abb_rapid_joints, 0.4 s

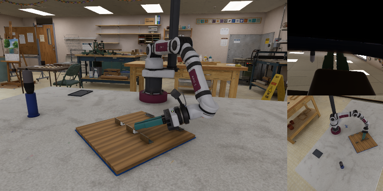R joints -30 80 63 -98 106 -68, 468 20 36, 17 -94 -29, 98 18 1, 5. Camera 1015 151 295, -95 -20 -26, -21 98 2
MoveAbsJ [-30.2,79.9,63.1,-98.1,106.3,-67.9], vmax, fine, tool0;
g_MoveTo 5.5;

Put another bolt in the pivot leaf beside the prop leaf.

MoveAbsJ [-30.4,80.6,62.5,-98.6,106.9,-68.1], vmax, fine, tool0;
g_MoveTo 6.2;
